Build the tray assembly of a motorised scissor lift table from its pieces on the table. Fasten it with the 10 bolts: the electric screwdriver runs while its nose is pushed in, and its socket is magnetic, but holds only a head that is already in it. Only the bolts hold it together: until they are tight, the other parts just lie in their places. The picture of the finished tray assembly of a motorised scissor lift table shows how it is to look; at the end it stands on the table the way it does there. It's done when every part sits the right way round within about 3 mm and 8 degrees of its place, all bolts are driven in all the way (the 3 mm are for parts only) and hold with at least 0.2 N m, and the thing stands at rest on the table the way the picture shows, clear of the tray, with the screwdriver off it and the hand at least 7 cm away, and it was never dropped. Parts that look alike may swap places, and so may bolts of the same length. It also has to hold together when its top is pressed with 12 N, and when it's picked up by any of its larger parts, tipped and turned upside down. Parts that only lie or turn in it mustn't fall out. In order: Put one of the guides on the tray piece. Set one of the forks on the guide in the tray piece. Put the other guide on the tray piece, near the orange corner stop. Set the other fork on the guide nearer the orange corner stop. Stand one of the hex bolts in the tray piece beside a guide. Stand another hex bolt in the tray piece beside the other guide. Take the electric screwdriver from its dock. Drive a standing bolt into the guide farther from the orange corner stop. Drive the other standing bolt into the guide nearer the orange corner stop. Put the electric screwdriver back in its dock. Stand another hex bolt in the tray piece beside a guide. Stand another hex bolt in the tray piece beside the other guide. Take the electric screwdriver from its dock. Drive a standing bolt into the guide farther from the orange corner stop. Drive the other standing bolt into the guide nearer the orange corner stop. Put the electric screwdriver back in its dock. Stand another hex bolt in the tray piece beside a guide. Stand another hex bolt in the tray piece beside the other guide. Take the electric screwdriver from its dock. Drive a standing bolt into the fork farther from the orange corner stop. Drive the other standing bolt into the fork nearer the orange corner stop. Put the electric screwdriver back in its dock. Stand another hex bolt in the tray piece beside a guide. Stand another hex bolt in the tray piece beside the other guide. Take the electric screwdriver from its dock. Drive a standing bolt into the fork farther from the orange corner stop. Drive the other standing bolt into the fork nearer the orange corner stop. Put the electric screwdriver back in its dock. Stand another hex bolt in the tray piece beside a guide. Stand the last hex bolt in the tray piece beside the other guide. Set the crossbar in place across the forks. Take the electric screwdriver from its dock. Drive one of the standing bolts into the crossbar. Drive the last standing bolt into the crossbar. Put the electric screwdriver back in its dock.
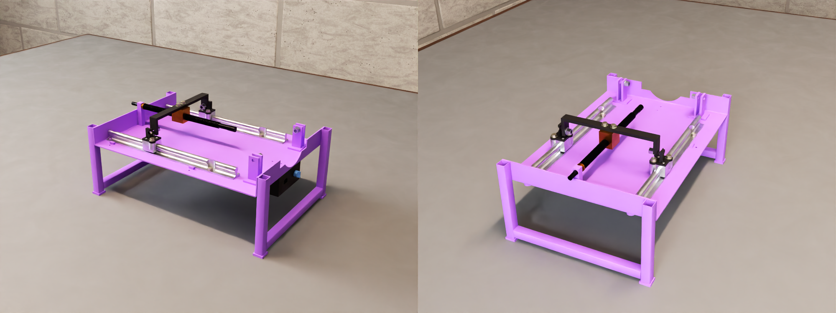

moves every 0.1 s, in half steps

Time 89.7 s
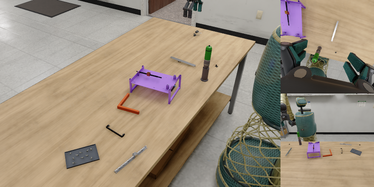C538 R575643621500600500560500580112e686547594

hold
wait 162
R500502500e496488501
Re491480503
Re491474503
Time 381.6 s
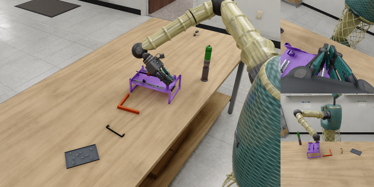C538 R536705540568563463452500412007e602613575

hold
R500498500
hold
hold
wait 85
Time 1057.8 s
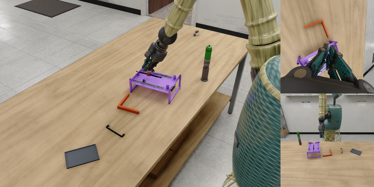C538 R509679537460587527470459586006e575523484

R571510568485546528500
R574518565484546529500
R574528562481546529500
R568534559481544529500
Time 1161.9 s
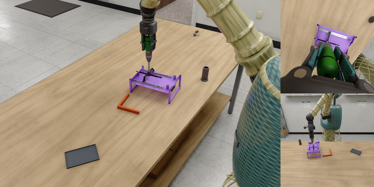C538 R509668571501600502588501453034e536544473

hold
R501506499
hold
hold
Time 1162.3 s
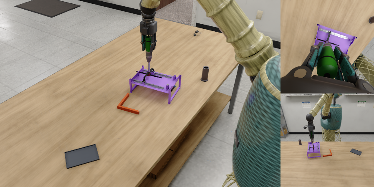C538 R509668571500600502589501454034e536544474

R499506499
hold
hold
hold
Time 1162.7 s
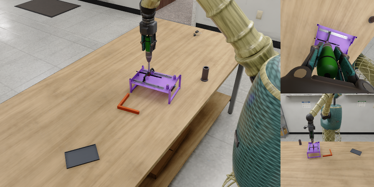C538 R509668571501600502588500453034e536544473

hold
R500508500
hold
R500506500
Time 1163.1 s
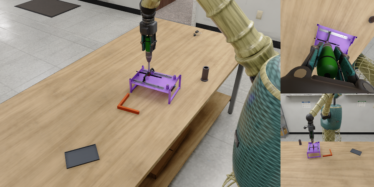C538 R509668571500600502588501453034e536544474

hold
hold
hold
hold
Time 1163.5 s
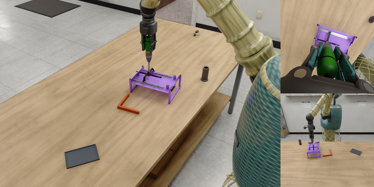C538 R509668571500600502588501453034e536544474

hold
hold
hold
Re557468548
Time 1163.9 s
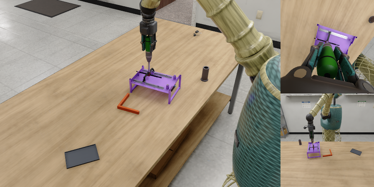C538 R509668571500600502588501453034e536544474

hold
hold
hold
hold
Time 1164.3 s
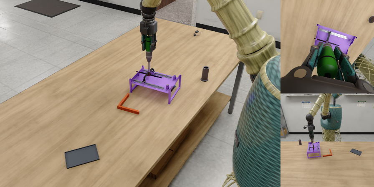C538 R509668571500600502588500453034e543540479

R500506497
hold
hold
hold
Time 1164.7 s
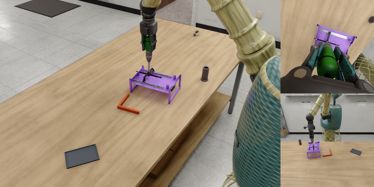C538 R509668571500600502588501453034e543540479

hold
hold
hold
hold
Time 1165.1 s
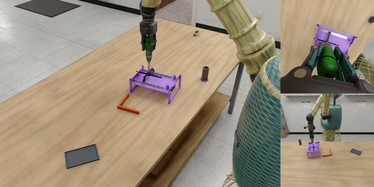C538 R509668571500600502588501453034e543540479

hold
hold
hold
hold
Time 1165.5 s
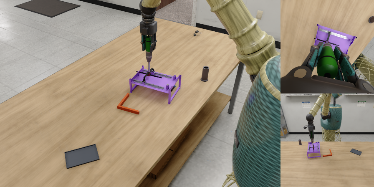C538 R509668571501600502588501453034e543540479

hold
hold
hold
hold
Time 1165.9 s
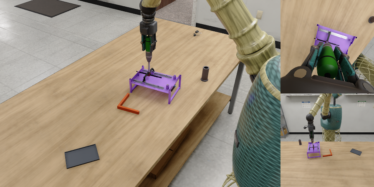C538 R509668571501600502588501453034e543540479

hold
hold
hold
hold
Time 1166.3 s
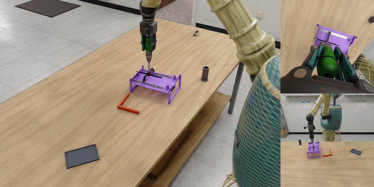C538 R509668571501600502588501453034e543540479

hold
hold
hold
hold
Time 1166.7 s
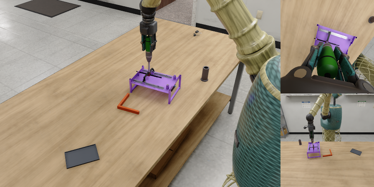C538 R509668571501600502588501453034e543540479

hold
hold
hold
hold
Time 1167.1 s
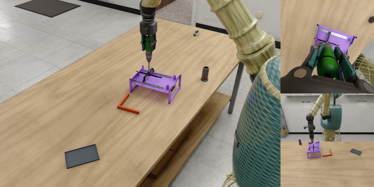C538 R509668571501600502588501453034e543540479

hold
hold
hold
hold
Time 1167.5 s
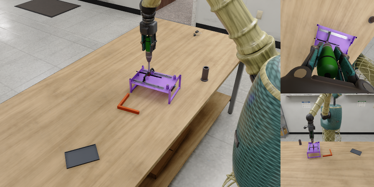C538 R509668571501600502588501453034e543540479

hold
hold
hold
hold
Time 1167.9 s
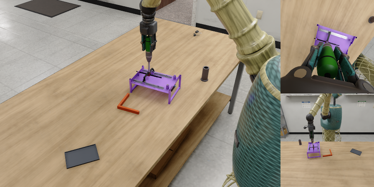C538 R509668571501600502588501453034e543540479

hold
hold
hold
hold
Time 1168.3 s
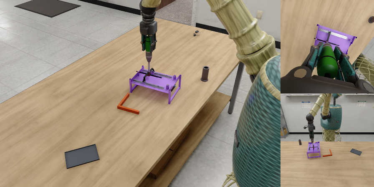C538 R509668571501600502588501453034e543540479

hold
hold
hold
hold
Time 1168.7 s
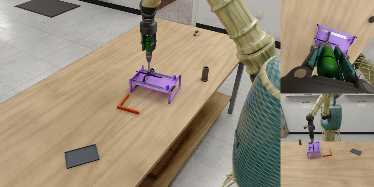C538 R509668571501600502588501453034e543540479

hold
hold
hold
hold
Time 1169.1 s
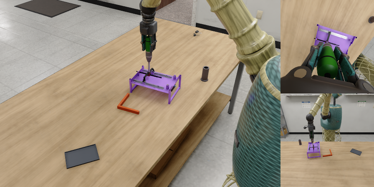C538 R509668571501600502588501453034e543540479

hold
hold
hold
hold
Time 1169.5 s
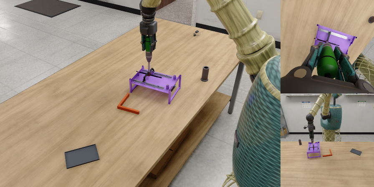C538 R509668571501600502588501453034e543540479

hold
hold
hold
hold
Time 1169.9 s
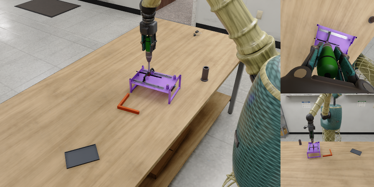C538 R509668571501600502588501453034e543540479

hold
hold
hold
hold
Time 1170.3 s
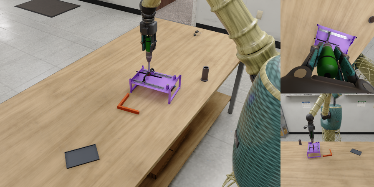C538 R509668571501600502588501453034e543540479

hold
hold
hold
hold
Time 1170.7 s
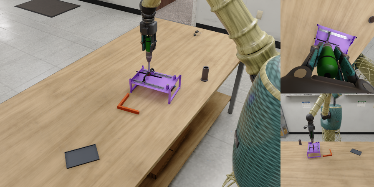C538 R509668571501600502588501453034e543540479

hold
hold
hold
hold
